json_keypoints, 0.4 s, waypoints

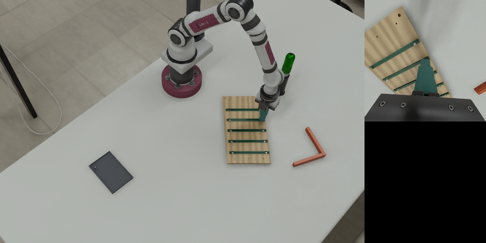R 368 79 35, 1 0 -100, 98 20 1, 0. Camera 769 -769 1345, -39 39 -83, 71 71 0
{"arm": {"points": [366.5, 78.9, 155.5, 358.4, 77.0, 35.3, 378.0, 81.0, 35.6]}}

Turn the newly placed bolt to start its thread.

{"arm": {"points": [367.9, 78.6, 153.0, 360.8, 72.5, 32.9, 375.8, 85.7, 33.0]}}
